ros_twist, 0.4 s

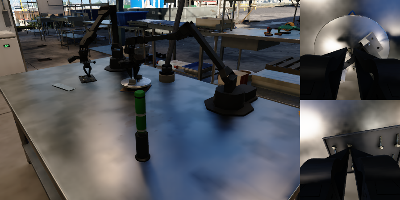R 338 -411 15, 0 0 -100, 36 93 0, 3. L 228 -43 63, 0 1 -100, -98 20 1, 13. Camera 915 945 438, -58 -71 -40, -77 64 -3

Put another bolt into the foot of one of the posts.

right_twist: {linear: {x: 0.001, y: 0.006, z: 0.028}, angular: {x: 0.03, y: 0.03, z: -0.03}}
right_gripper: {position: 0.000}
left_twist: {linear: {x: 0.001, y: 0.003, z: 0.031}, angular: {x: 0.02, y: 0.01, z: -0.02}}
left_gripper: {position: 0.014}
